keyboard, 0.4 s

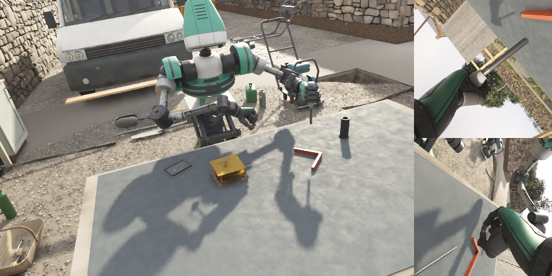R 141 673 1279, 56 77 -31, 41 7 91, 0, tips 18 40 105, 19 53 107, 7 45 63, -10 43 56, -22 42 51. L 446 529 1204, 82 1 -58, 58 -6 81, 0, tips 35 -65 102, 20 -38 68, 5 -37 68, -9 -32 64, -22 -31 61. Base. Camera 1563, -7 47 88, 99 14 0

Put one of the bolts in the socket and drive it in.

R> d41 r2 w2 k6 e4 l14 L> a19 r2 w1 e4
